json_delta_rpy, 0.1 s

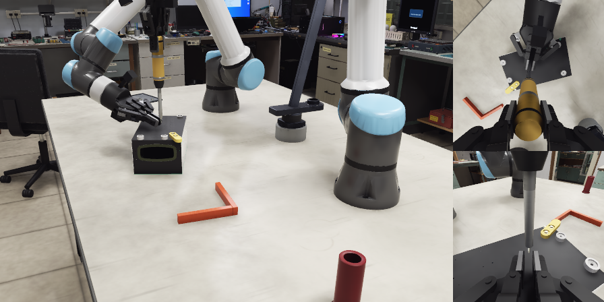R 459 5 124, -60 71 -36, 77 64 0, 10. L 440 28 332, 1 0 -100, -64 -77 0, 30. Camera 755 1112 471, -40 -84 -36, -91 42 1

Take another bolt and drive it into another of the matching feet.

{"right": {"position": {"x": 3.7, "y": -7.6, "z": 5.3}, "rotation": {"roll": 0.1, "pitch": -0.4, "yaw": 0.2}}, "left": {"position": {"x": 1.0, "y": 4.2, "z": 4.1}, "grip": 0.00}}
